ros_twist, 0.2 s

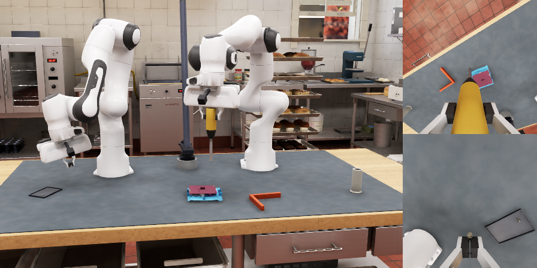R 328 -519 128, -2 20 -98, 34 -92 -20, 2. L 592 15 356, 4 -2 -100, -49 -87 0, 37. Camera 2123 -259 612, -97 15 -20, 15 99 0

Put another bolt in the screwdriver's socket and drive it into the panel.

right_twist: {linear: {x: 0.100, y: 0.181, z: 0.095}, angular: {x: 0.47, y: -0.10, z: 0.52}}
right_gripper: {position: 0.000}
left_twist: {linear: {x: 0.000, y: 0.003, z: 0.000}, angular: {x: 0.00, y: 0.00, z: 0.00}}
left_gripper: {position: 0.027}
